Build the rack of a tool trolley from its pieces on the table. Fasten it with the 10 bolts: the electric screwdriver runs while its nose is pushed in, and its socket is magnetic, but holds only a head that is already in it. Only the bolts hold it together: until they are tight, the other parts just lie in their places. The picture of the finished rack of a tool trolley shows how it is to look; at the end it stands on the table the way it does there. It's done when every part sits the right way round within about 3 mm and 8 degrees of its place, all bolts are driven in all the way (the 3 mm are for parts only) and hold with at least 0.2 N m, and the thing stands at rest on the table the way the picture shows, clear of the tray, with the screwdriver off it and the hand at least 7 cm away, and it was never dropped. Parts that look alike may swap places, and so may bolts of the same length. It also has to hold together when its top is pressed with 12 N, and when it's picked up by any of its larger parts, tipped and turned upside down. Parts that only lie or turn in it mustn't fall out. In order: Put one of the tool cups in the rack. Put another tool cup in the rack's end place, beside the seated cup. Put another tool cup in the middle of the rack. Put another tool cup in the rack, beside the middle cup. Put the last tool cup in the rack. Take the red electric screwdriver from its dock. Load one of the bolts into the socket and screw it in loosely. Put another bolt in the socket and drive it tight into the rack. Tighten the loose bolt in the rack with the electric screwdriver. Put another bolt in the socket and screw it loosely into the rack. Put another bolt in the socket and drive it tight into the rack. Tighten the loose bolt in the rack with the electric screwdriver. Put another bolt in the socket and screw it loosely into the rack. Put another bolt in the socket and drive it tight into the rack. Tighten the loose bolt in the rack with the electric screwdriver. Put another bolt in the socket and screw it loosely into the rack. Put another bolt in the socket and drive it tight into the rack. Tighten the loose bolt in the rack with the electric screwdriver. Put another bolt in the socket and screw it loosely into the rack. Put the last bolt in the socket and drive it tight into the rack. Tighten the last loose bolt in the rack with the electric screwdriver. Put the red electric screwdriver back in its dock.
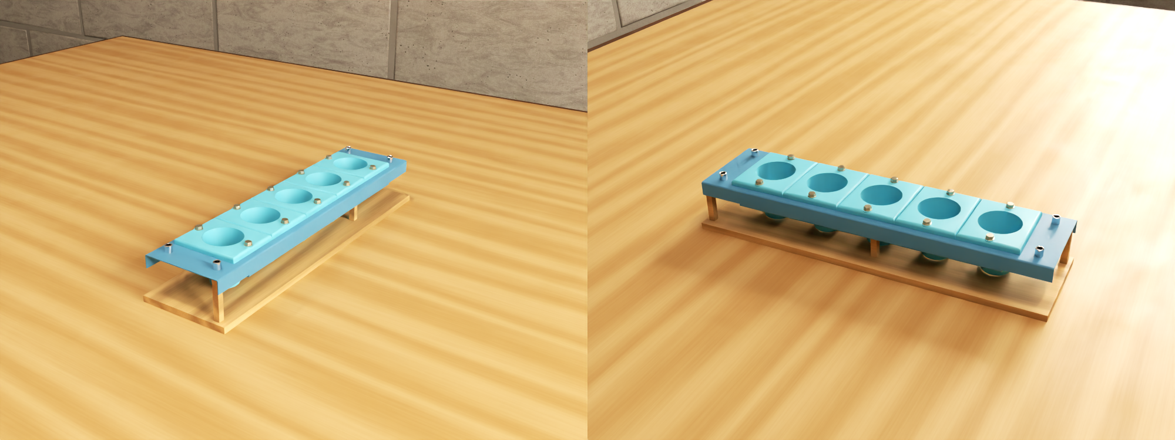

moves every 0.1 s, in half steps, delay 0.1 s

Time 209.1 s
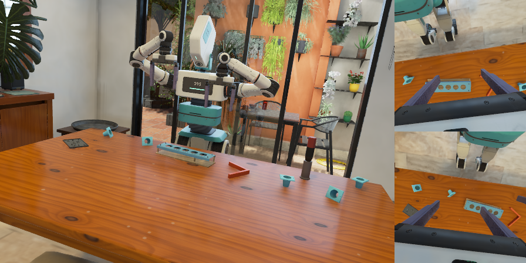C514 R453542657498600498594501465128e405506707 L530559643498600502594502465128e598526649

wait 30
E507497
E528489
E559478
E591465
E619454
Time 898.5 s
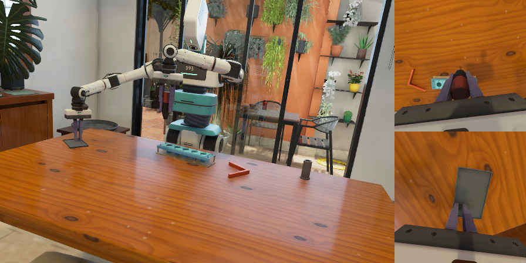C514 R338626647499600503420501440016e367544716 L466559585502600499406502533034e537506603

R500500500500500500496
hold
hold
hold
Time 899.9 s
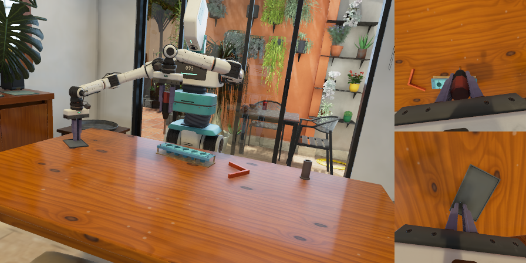C514 R336626647499600502442501419012e367543716 L466559585502600499406502533034e537506603

hold
R498504501500500500500
hold
R500504500
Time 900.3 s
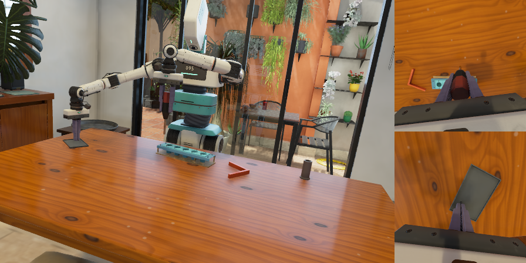C514 R336626647499600502443501418001e367543716 L466559585502600499406502533034e537506603

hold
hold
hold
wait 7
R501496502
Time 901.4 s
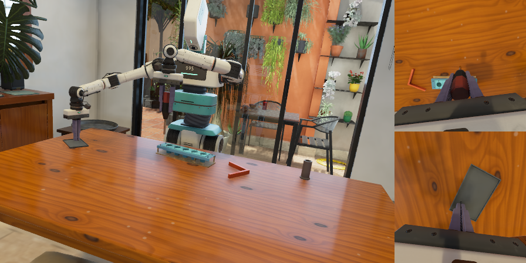C514 R335626647499600502443501418002e367543716 L466559585502600499406502533034e537506603

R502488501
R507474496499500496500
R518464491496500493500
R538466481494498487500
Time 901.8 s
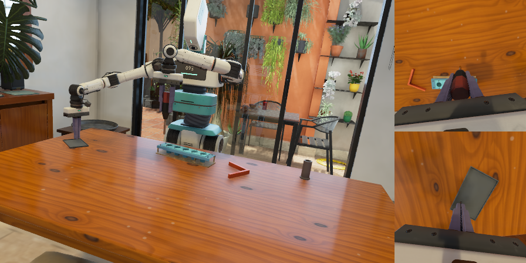C514 R337622647500600502443502418002e366542716 L466559585502600499406502533034e537506603

R560472471490498480500
R580480461486498473500
R593488455485496469500
R602492451485496467500
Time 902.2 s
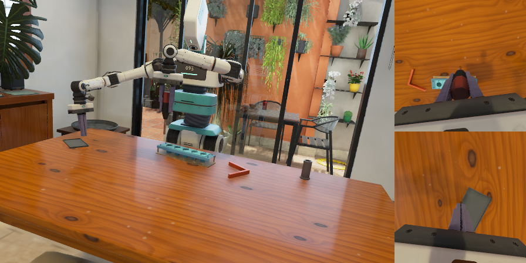C514 R352617639516598493444504417002e366542717 L466559585502600499406502533034e537506603

R604490450482496466500
R603488453482496466500
R603488451482496466500
R601488451480496466500e520538488
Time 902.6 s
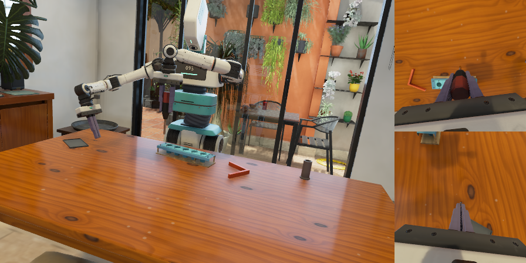C514 R375615628541590482449507414002e368547715 L466559585502600499406502533034e537506603

R601488451480498466500
R601488451482498466500
R598486450481498468500
R593486453481498470500
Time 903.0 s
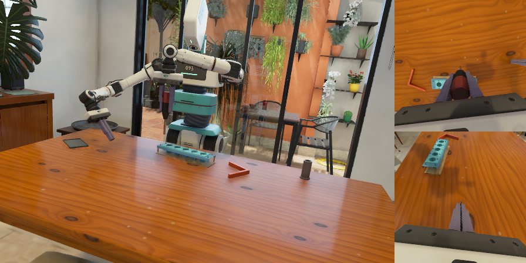C514 R398613617563573472453507412002e373555712 L466559585502600499406502533034e537506603

R591486456481498470500
R593486455481498468500
R597486454481498468500
R597486452481498468500
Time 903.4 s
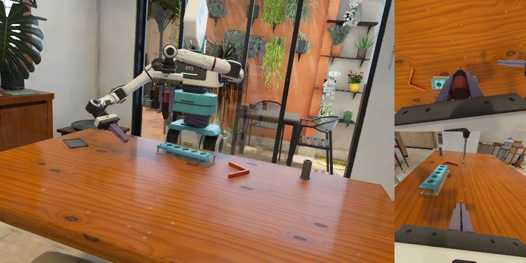C514 R417610607576554465455506411002e380564707 L466559585502600499406502533034e537506603

R595484453481500468500
R595484455481500468500
R594484457481500468500
R590484456481500470500
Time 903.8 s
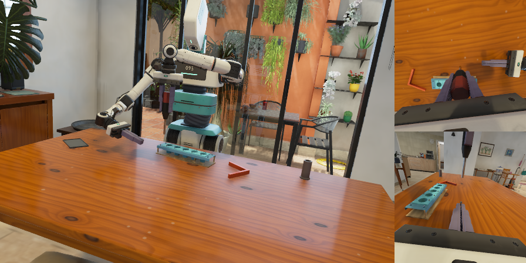C514 R442606595588525460458503409002e392573700 L466559585502600499406502533034e537506603

R584484458484500473500
R575484463488500480500
R564488470492500488500
R550492478
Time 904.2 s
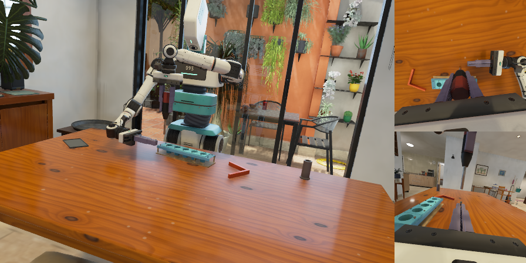C514 R460602586591504458458501409002e407578690 L466559585502600499406502533034e537506603

R537494483
R524496489
R515498494
R507498496
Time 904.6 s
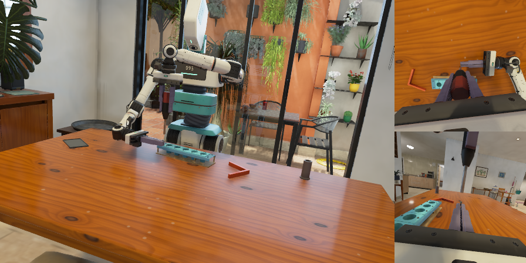C514 R467601583591503458458501409002e411579687 L466559585502600499406502533034e537506603

hold
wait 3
R500500500498500501509
hold
R500500500
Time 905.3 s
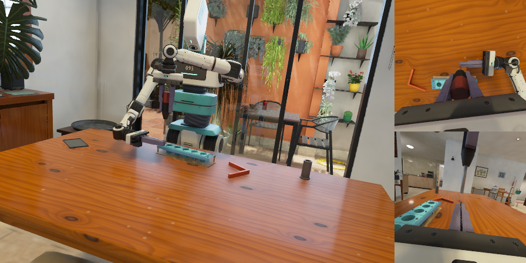C514 R468600583591503458458500409002e412579686 L466559585502600499406502533034e537506603

hold
hold
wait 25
L500502500
L498510499
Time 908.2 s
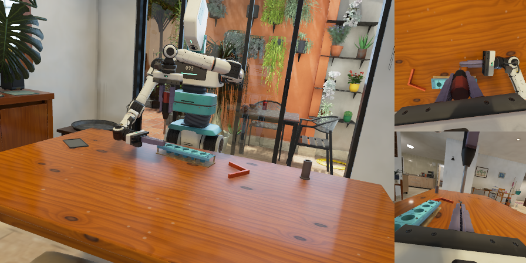C514 R468600583591503458458500409002e412579686 L466559585502600499406502533034e537506603

L498518499
L498520499
L498516499
L498510501
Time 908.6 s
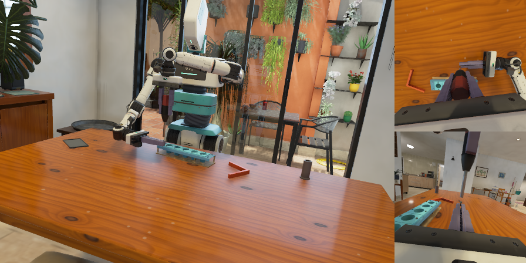C514 R468601583591503458458500409002e412579686 L466562585502600499406503533034e537508603

L500506500
L500504500
L500504500
L500506500
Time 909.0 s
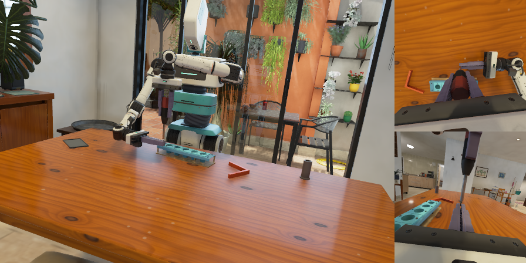C514 R468600583591503458458500409002e412579686 L465565585502600499406502533034e537509603

L500508500
R500496500 L500508500
R500494500499500498509 L500508500
L501506502
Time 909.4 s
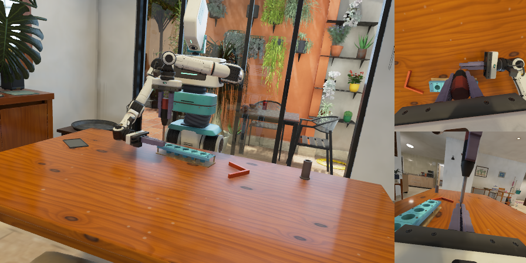C514 R468601583591503458458500409003e412579686 L465566585502600499406502533034e537510602

L502504501
L504500499
L504498499
L504496499
